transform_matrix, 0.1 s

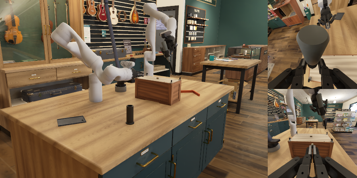R 416 -255 237, -9 99 -10, 100 9 0, 3. L 454 2 351, 31 -67 -67, -94 -12 -32, 30. Camera 1226 -1304 464, -62 75 -24, 77 64 1
right matrix: -0.011 0.996 -0.087 0.416 0.103 0.088 0.991 -0.255 0.995 0.002 -0.104 0.237; gripper: 0.003
left matrix: -0.134 -0.941 0.310 0.454 -0.731 -0.117 -0.672 0.002 0.669 -0.317 -0.673 0.351; gripper: 0.030

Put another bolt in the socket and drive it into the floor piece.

right matrix: -0.011 0.996 -0.086 0.416 0.104 0.087 0.991 -0.255 0.995 0.002 -0.104 0.237; gripper: 0.004
left matrix: -0.090 -0.960 0.266 0.443 -0.710 -0.126 -0.693 -0.049 0.699 -0.251 -0.670 0.366; gripper: 0.000
